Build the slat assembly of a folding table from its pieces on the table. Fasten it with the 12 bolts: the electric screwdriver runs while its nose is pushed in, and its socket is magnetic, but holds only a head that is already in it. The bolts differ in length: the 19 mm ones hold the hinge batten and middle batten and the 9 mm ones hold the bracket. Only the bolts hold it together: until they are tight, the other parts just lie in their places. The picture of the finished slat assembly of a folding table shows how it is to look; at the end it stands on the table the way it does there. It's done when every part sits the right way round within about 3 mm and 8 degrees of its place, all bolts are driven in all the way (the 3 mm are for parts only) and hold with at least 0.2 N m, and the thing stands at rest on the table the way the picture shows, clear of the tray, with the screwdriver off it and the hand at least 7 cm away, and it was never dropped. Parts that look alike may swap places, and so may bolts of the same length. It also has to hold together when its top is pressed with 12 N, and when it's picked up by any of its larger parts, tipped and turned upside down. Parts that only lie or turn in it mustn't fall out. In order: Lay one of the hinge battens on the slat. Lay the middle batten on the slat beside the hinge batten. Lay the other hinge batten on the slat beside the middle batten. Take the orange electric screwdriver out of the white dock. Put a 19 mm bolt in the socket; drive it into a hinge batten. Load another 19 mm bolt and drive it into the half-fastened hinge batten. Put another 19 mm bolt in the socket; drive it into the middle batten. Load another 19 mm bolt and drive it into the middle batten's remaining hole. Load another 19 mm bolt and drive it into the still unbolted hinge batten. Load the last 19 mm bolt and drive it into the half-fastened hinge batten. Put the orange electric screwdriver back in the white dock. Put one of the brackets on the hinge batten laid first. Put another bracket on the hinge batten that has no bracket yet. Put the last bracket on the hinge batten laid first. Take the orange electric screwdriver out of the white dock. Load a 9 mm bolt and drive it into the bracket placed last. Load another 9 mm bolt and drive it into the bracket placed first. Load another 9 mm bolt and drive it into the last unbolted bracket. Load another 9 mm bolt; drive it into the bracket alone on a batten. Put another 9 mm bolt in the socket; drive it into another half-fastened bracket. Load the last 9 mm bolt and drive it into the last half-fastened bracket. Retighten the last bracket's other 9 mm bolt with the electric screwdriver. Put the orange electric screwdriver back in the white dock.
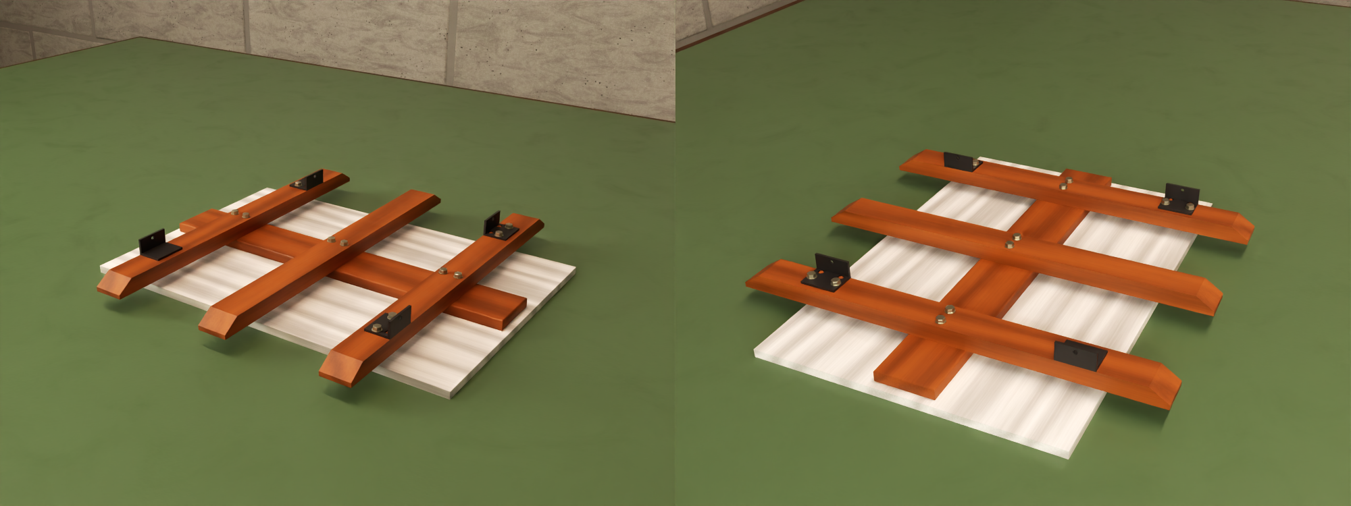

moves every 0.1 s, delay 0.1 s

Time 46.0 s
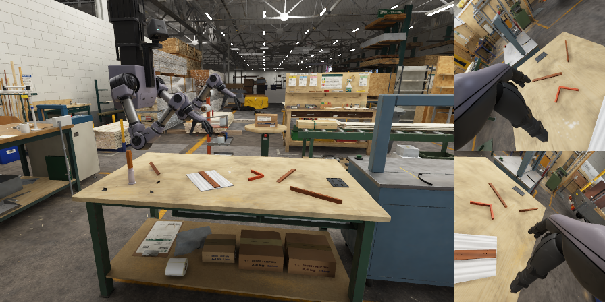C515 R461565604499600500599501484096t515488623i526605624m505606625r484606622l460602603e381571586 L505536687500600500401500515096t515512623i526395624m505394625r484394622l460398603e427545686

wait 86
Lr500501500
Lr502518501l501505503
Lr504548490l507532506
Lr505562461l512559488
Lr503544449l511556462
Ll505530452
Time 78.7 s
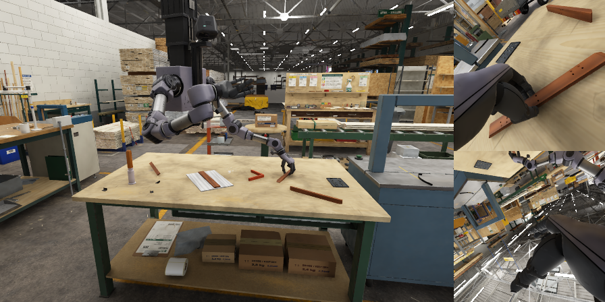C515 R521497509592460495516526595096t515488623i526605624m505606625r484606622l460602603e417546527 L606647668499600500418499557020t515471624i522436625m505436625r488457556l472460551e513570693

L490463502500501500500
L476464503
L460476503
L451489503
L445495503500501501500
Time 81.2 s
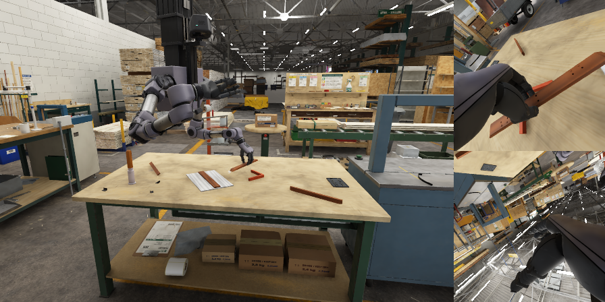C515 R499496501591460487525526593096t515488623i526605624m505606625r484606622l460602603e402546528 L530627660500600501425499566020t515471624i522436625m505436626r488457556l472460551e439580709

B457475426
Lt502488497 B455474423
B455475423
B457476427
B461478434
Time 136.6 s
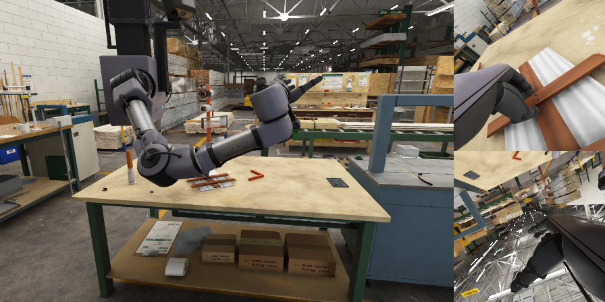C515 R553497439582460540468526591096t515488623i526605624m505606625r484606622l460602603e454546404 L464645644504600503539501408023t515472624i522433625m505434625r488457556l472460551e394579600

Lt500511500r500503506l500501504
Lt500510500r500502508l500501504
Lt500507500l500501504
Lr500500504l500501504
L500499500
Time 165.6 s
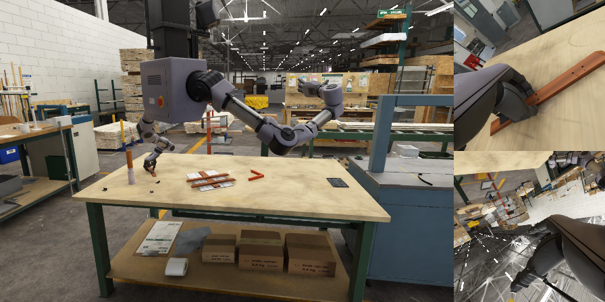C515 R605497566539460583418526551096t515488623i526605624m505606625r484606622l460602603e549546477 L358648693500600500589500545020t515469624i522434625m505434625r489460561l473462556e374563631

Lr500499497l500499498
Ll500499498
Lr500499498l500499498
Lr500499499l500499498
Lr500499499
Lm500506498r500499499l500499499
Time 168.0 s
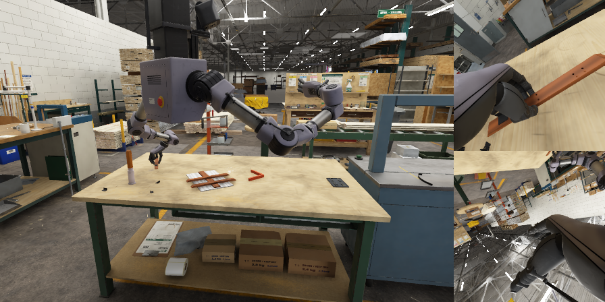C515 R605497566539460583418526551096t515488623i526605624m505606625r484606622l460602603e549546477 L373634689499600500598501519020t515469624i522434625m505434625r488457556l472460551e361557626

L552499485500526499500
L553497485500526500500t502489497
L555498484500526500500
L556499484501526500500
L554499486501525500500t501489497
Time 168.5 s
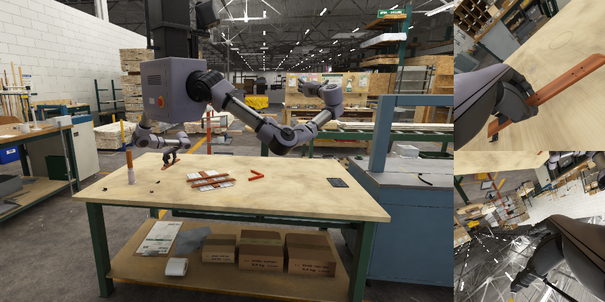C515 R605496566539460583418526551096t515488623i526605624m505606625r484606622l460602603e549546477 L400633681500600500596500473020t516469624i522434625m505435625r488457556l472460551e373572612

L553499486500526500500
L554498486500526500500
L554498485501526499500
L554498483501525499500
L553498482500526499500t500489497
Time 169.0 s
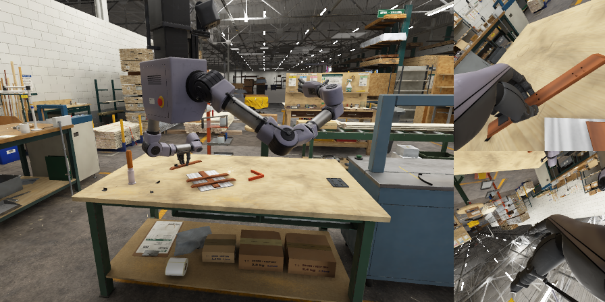C515 R605497566539460583418526551096t515488623i526605624m505606625r484606622l460602603e549546477 L427632674500600501575501434020t516469624i522434625m505435625r488457556l472460551e392582596

L553498483500526500500
L551500484500525500500
L541510487500519499500
L526519491500512499500
L511517496
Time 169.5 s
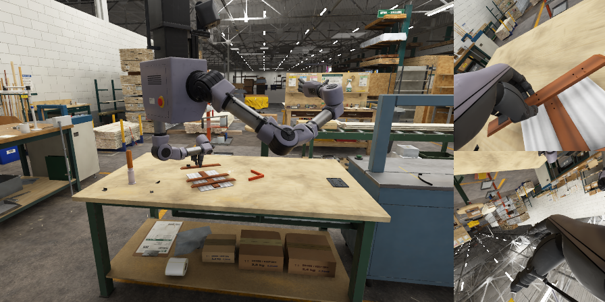C515 R605496566539460583418526551096t515488623i526605624m505606625r484606622l460602603e549546477 L452634667499600500543501410020t515469624i522434625m505435625r488457556l472460551e409584582

hold
L500501500
L499500500500500499500
hold
hold
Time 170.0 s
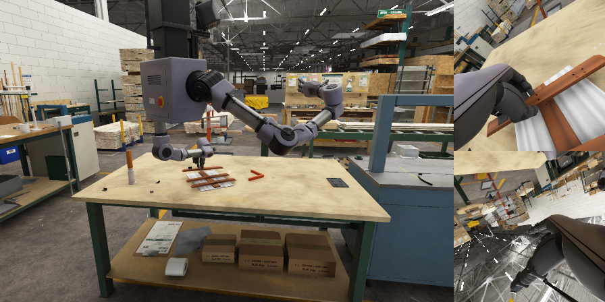C515 R605497566539460583418526551096t515488623i526605624m505606625r484606622l460602603e549546477 L453637666500600501540500409020t515469624i522434625m505435625r488457556l472460551e410584581

Lt501489497
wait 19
L500502500501500500500
L499508501502501497500
L498514501503501495500
L497516502
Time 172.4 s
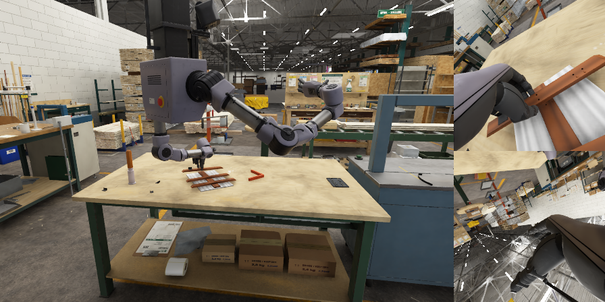C515 R605496566539460583418526551096t515488623i526605624m505606625r484606622l460602603e549546477 L453638666502600502540501408020t515469624i522434625m505435625r488457556l472460551e409584580

L498512502501500498500
L500506501
L499502500
hold
hold
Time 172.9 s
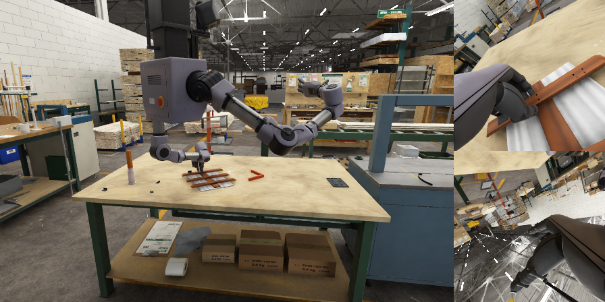C515 R605497566539460583418526551096t515488623i526605624m505606625r484606622l460602603e549546477 L453643667505600504540501408020t515469624i522434625m505435625r488457556l472460551e407584581

hold
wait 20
L501502499501500499500
L502503498
hold
L501501500
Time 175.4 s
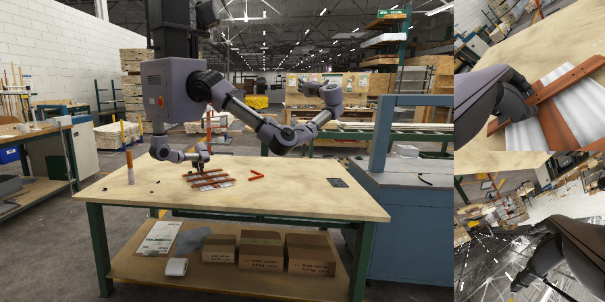C515 R605497566539460583418526551096t515488623i526605624m505606625r484606622l460602603e549546477 L453644666506600504540502408020t515469624i522434625m505435625r488457556l472460551e407584580

L500501501
L500502500
L500502500
L500501500
hold
Lt502489497
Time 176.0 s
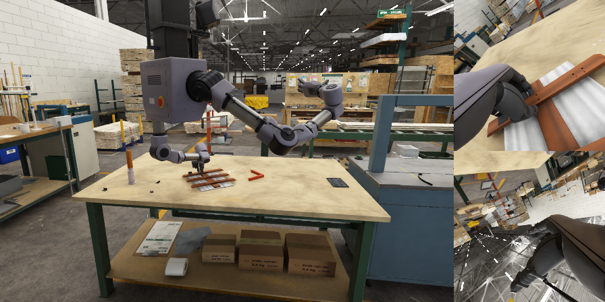C515 R605497566539460583418526551096t515488623i526605624m505606625r484606622l460602603e549546477 L453644667506600505540502408020t515469624i522434625m505435625r488457556l472460551e407584580

hold
hold
hold
hold
hold
hold
hold
hold
hold
hold
hold
Lt501489497
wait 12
L500501500t501492498i500504499m500504499
Lt500497500i500501500m500502500
Lt500501500i500499500m500499500
hold
Lt500501500i500499500m500499500
Lt500501500i500499500m500499500
Lt500503500i500497500m500497500
Lt500510500i501493500m500493500r500501503l500501502
Lt500511500i501494500m500495500r500501505l501502505
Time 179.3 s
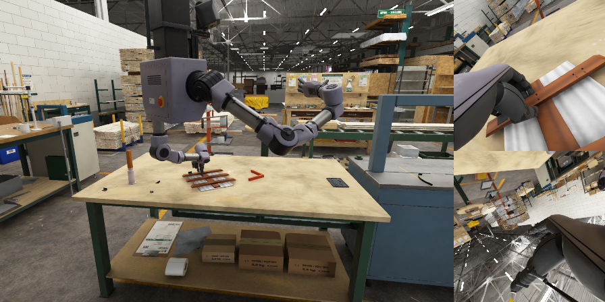C515 R605497566539460583418526551096t515488623i526605624m505606625r484606622l460602603e549546477 L453645667506600505540502408025t515472624i522431625m505431625r488457556l472460551e407584580

Lt500510500i500497500r500501506l501502506
Lt500507500m500499500r500501506l500501505
Lr500501505l500500504
Lt500502500r500501504
L500496499
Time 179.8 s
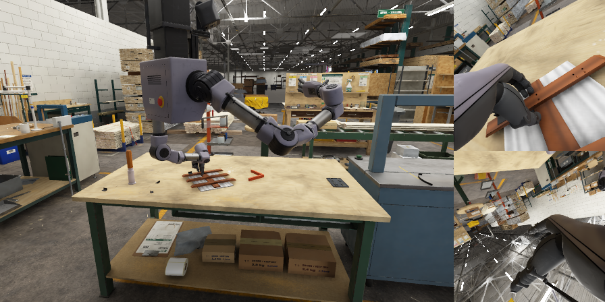C515 R605497566539460583418526551096t515488623i526605624m505606625r484606622l460602603e549546477 L453645667506600505540502408042t515483624i523427625m505427625r489459565l473462559e407584580

L500490499t500499500
L498482499t500497500
L496476499
L495474498t500497500
L496477497
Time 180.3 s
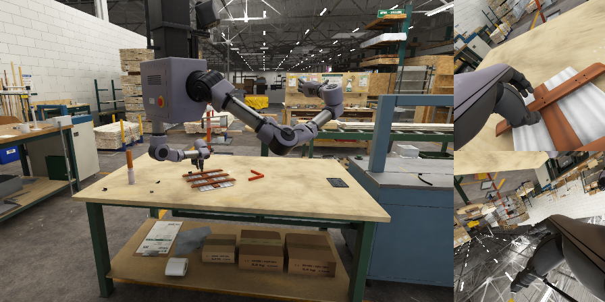C515 R605497566539460583418526551096t515488623i526605624m505606625r484606622l460602603e549546477 L452637666506600505540502408039t515481624i523427625m505427625r489460566l473462559e406584579

L498486498
L499495499
hold
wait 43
Lt500502501i500497501m500502499
Lt500510502i501489503m500514492
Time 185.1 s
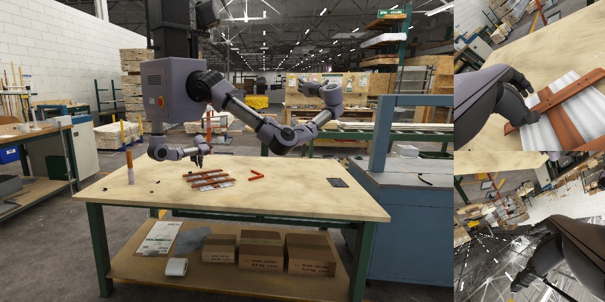C515 R605497566539460583418526551096t515488623i526605624m505606625r484606622l460602603e549546477 L451632665506600505540502408038t515480624i523427625m505427625r489460566l473462559e405584577

Lt500521501i502478502m500527473
Lt500527499i502476499m500527462
Lt500523497i502481497m500513464
Lm500502478
Lm500500489
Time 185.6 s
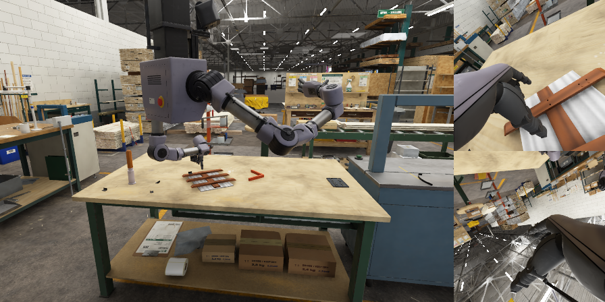C515 R605497566539460583418526551096t515488623i526605624m505606625r484606622l460602603e549546477 L451632665506600505540502408068t515510624i526397625m505456582r489460566l473462559e405584577

Lm500501494
Lm500501497
hold
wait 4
L497497505500502500500t500497501i500503500
L492492515500505501500t500493501i499507500
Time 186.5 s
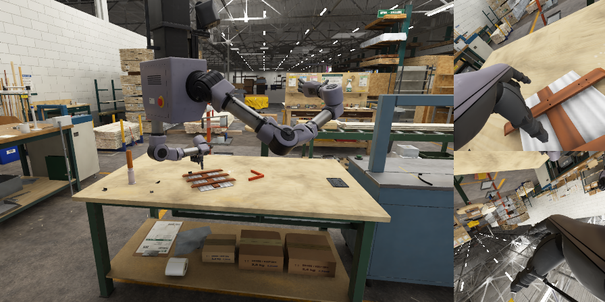C515 R605496566539460583418526551096t515488623i526605624m505606625r484606622l460602603e549546477 L451632666506600504539502408070t515512623i526398626m505456574r489460566l473462559e405584578

L485487527500509501500t500490501i499509500
L481483537500511501500t500489501i499507499
L478482541500513501500t500490499i499507497
L476482543500514501500t500489494i499509493
L475482542500513501500t500489489i499510489
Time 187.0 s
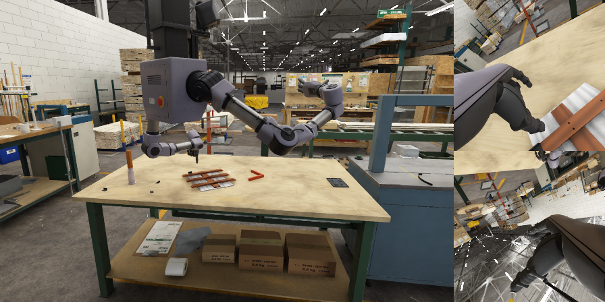C515 R605497566539460583418526551096t515488623i526605624m505606625r484606622l460602603e549546477 L442625681505600503522502403048t515497624i524411624m505456574r489460566l473462559e392582592

L475482541500513501500t500490486i499509487
L476481541500513501500t500490489i499509490
L476481542500513501500t500490494i499509495
L476481542500513501500t500490498i499510499
L476481542500513501500t500490499i499511500
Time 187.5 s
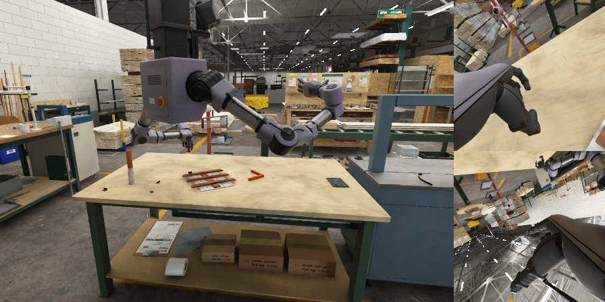C515 R605497566539460583418526551096t515488623i526605624m505606625r484606622l460602603e549546477 L430615703504600502499502400023t515480609i523427609m505456574r489460566l473462559e370568617

L476481543500513501500t500490500i499511500
L477482543500513501500i499505500
L478482543500514501500t500495500i499505500
L479482542500514501500t500496500
L479481543500513501500t501504499i500504499
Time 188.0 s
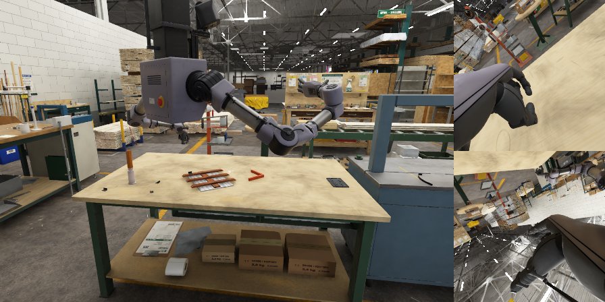C515 R605497566539460583418526551096t515488623i526605624m505606625r484606622l460602603e549546477 L418606724502600500475501403005t515468609i522440610m505456574r489460566l473462559e358545637

L477480544500513501500t501495496i499511494m500500497r500500498l500500498
L477480543500513501500t502485492i498518489r500500497
L476480542500513501500t502481491i499517489m500500497r500500497l500500497
L478482540500512501500t499502502i501491505m500500502r500500502l500500502
L481485534501510501500
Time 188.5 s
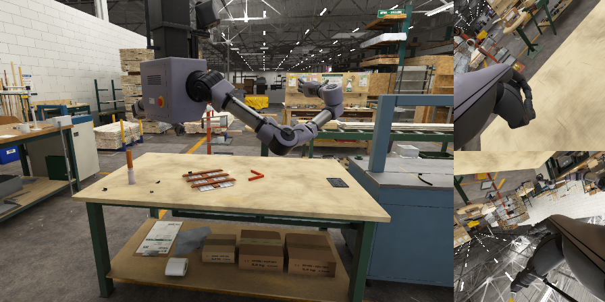C515 R605497566539460583418526551096t515488623i526605624m505606625r484606622l460602603e549546477 L405596746501600500453500412000t516461604i521451605m505456571r489460563l473462557e363536648

L488491522501507501500t500504504
L494497510500504501500
L498500502
Lt500501500
hold
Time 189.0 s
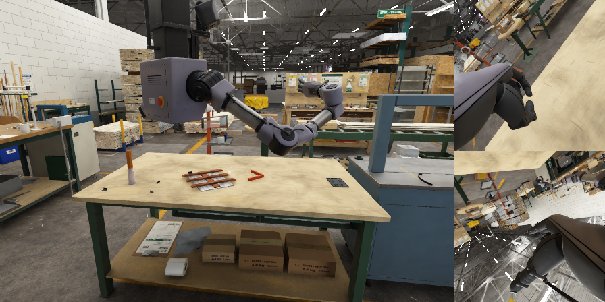C515 R605497566539460583418526551096t515488623i526605624m505606625r484606622l460602603e549546477 L401593754500600499446499416001t516465608i522442609m505456574r489460566l473462560e373536655

hold
B499501498
B498504494
B497507489
B497510484
B495512479
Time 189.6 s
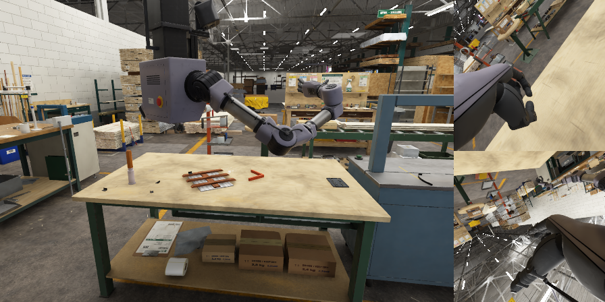C515 R604497564540460582419526552096t515488623i526605624m505606625r484606622l460602603e546546476 L403593755500600500445500417001t516465608i522442609m505456574r489460566l473462560e373536656

B494515474
B493518469
B492521466
B491524461
B490526457
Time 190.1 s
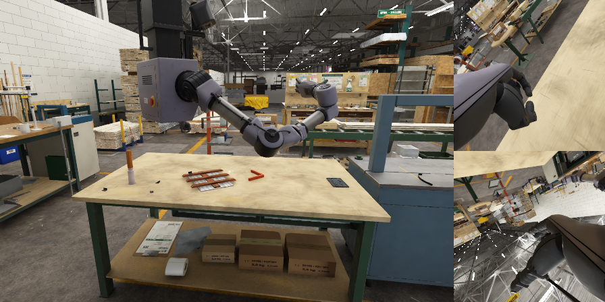C515 R598496552548460578424526560096t515488623i526605624m505606625r484606622l460602603e532546470 L416593762499600500437499422001t516465608i522442609m505456574r489460566l473462560e377536666

B489528453
B488531448
B488534443
B487537439
L500499501 B486538437
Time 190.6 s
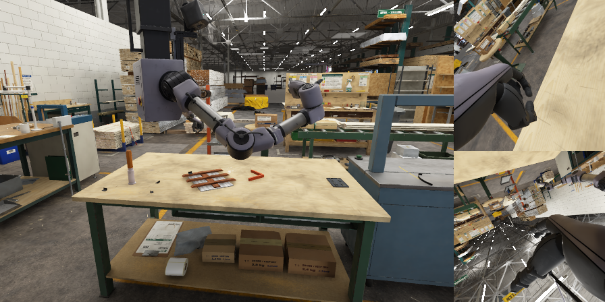C515 R584497532561460569436526572096t515488623i526605624m505606625r484606622l460602603e505546463 L442593770499600500424499435001t516465608i522442609m505456574r489460566l473462560e387536683

B485541433
B485543429
B485544427
B484547423
B483548421
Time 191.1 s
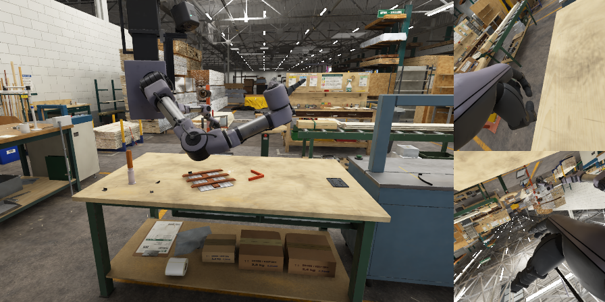C515 R560497510576460552455526585096t515488623i526605624m505606625r484606622l460602603e467546461 L479593775499600500411499454001t516465608i522442609m505456574r489460566l473462560e404536703

B483549419
B483550417
B482553413
B482554412
B482554412
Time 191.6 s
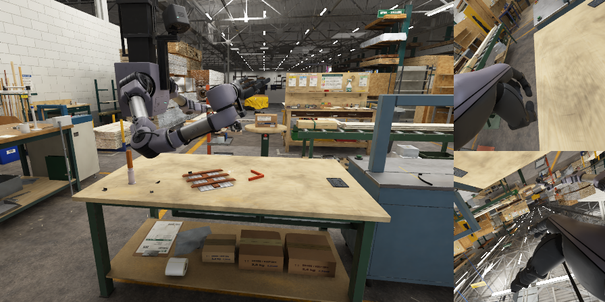C515 R521497490588460525484526595096t515488623i526605624m505606625r484606622l460602603e412546475 L528593767499600500401499485001t516465608i522442609m505456574r489460566l473462560e438536724

B482556409
B481556408
B481556408
B481556407
B482557407
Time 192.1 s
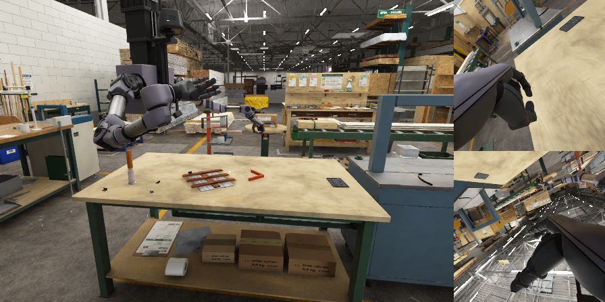C515 R481497483592460499512526596096t515488623i526605624m505606625r484606622l460602603e377546497 L568593746499600500401499514001t516465608i522442609m505456574r489460566l473462560e466536731

B482557407
B482557407
B481555409
B481555409
B482555410
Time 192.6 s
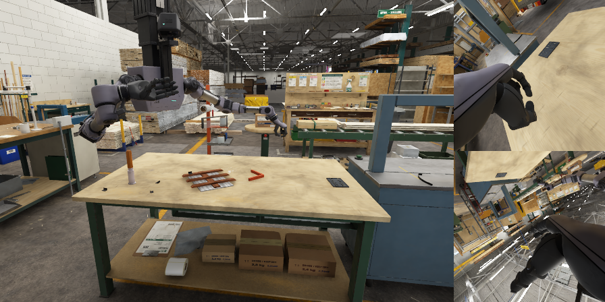C515 R437497490586460469543526586096t515488623i526605624m505606625r484606622l460602603e342546537 L604593710499600501411499546001t516465608i522442609m505456574r489460566l473462560e503536729

B482555410
B482553413
B482553413
B483552415
B483551417
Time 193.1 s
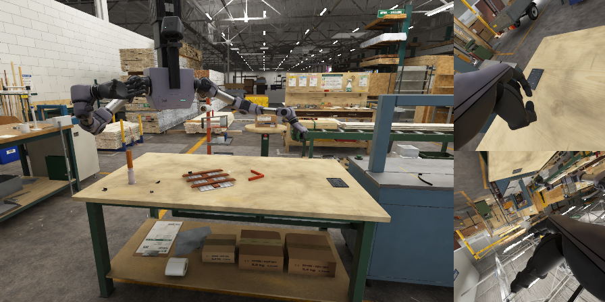C515 R398497509573460444568526569096t515488623i526605624m505606625r484606622l460602603e323546583 L626593667500600501430499571001t516466608i522442609m505456574r489460566l473462560e535536716

B484548421
B484546423
B484544427
B485542430
B485542431
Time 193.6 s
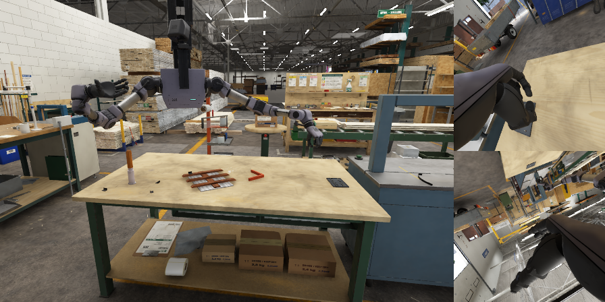C515 R370497536554460426584526547096t515488623i526605624m505606625r484606622l460602603e319546628 L633593624500600501452499588001t516466608i522442609m505456574r489460566l473462560e560536696

B486539436
B487537440
B488534443
B488532446
B489529451
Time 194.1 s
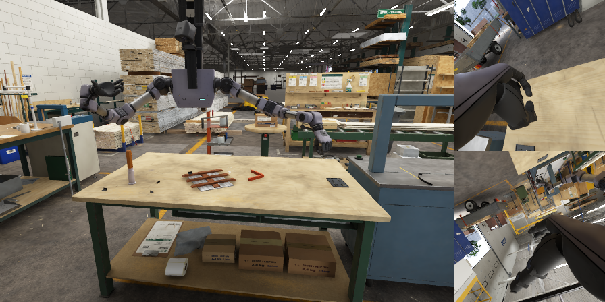C515 R354497563535460415593526527096t515488623i526605624m505606625r484606622l460602603e325546664 L630593588500600501474499596001t516466608i522442609m505456574r489460566l473462560e575536676

B489527455
B490525458
B491522463
B493519468
B494517472
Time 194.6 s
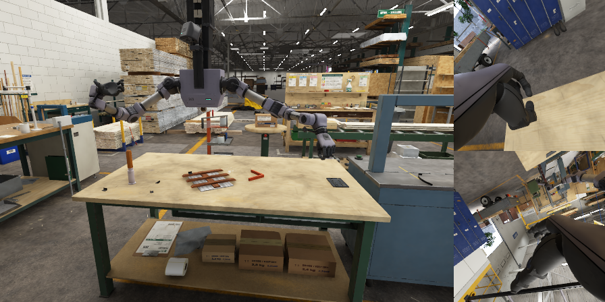C515 R347497583522460411596526512096t515488623i526605624m505606625r484606622l460602603e334546687 L623593566500600501489499599001t516466608i522442609m505456574r489460566l473462560e582536660

B495514477
B496511482
B498507488
B499505492
hold
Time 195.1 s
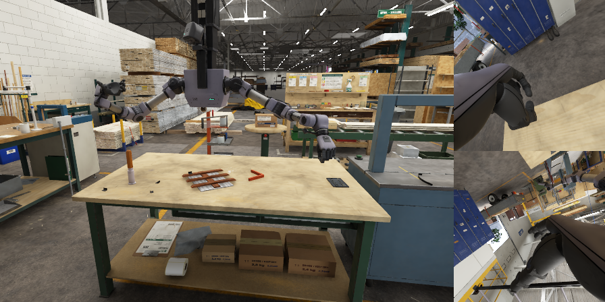C515 R344497593515460409596526504096t515488623i526605624m505606625r484606622l460602603e339546698 L619593554500600501497499600001t516466608i522442609m505456574r489460566l473462560e585536652

hold
hold
hold
hold
hold
